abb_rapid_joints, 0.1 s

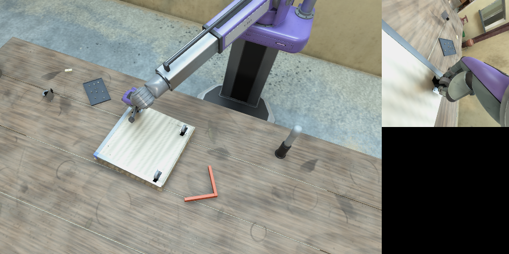R joints 27 77 231 -38 -88 76, 596 -399 75, -31 11 -94, -25 -97 -3, 10, tips 15 34 122, 23 59 122, 6 59 122, -8 29 64, -17 31 57. Torso joints 690. Base. Camera 1231 35 1107, -51 -14 -85, -35 94 5
MoveAbsJ [26.5,77.3,231.0,-38.4,-87.7,76.3], vmax, fine, tool0;
g_MoveTo 10.3;
Set_thumb [15.0,33.8,122.0];
Set_index [23.1,59.0,122.1];
Set_middle [5.6,59.1,122.4];
Set_ring [-7.5,29.1,63.7];
Set_little [-17.0,31.1,56.5];
Set_torso [690.0];
Set_base [0.0,0.0,0.0];

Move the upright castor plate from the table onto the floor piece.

MoveAbsJ [26.6,76.9,231.7,-38.3,-87.2,76.5], vmax, fine, tool0;
g_MoveTo 0.0;
Set_thumb [16.5,50.7,115.2];
Set_index [21.9,49.6,119.1];
Set_middle [5.4,51.9,119.3];
Set_ring [-7.8,28.9,63.2];
Set_little [-16.6,31.1,57.3];
